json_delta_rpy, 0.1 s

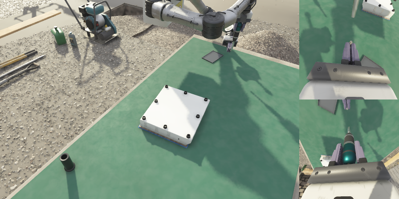R 503 -18 304, -1 1 -100, 95 31 0, 31. L 482 64 110, 21 -92 -32, -98 -22 0, 2. Base. Camera 582 -1326 878, -33 63 -70, 89 46 -1

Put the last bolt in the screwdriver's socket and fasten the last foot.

{"right": {"position": {"x": -2.6, "y": 14.2, "z": 0.9}, "rotation": {"roll": -0.1, "pitch": 0.1, "yaw": 2.6}, "grip": 0.00}, "left": {"position": {"x": 0.9, "y": 0.4, "z": 0.4}, "rotation": {"roll": -0.9, "pitch": -0.5, "yaw": 0.7}, "grip": 0.00}}
